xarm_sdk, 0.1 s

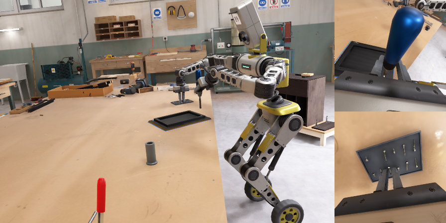R 404 -447 18, 0 0 -100, -99 -13 0, 13. L 413 14 188, 24 -81 -53, -96 -28 0, 34. Base. Camera 937 1622 521, -19 -95 -26, -97 22 -8
right.set_servo_cartesian([404.3, -446.5, 17.8, 179.8, -0.1, -82.8])
right.set_gripper_position(98)
left.set_servo_cartesian([413.4, 13.6, 188.4, -179.9, -57.8, -73.7])
left.set_gripper_position(266)
base.move(0.0, 0.0, 0.0)

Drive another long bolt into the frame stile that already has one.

right.set_servo_cartesian([404.3, -446.5, 13.8, 179.9, -0.2, -82.8])
left.set_servo_cartesian([413.2, 13.7, 189.4, -179.9, -57.9, -73.7])
left.set_gripper_position(189)
base.move(0.0, -0.1, 0.0)
